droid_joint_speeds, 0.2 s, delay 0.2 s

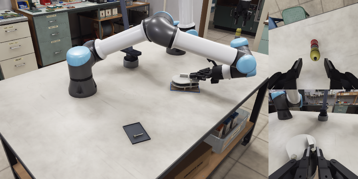R joints 32 65 39 34 77 5, 450 44 70, -90 -30 -33, -31 95 -1, 13. L joints -60 -9 115 107 90 -166, 379 709 229, -1 0 -100, 96 -26 0, 56. Camera 1019 -997 628, -61 62 -50, 71 70 0

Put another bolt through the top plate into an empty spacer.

[0.00, 0.00, 0.00, 0.00, 0.00, 0.00, 0.68, 0.00, 0.00, 0.00, 0.00, 0.00, 0.00, 0.34]
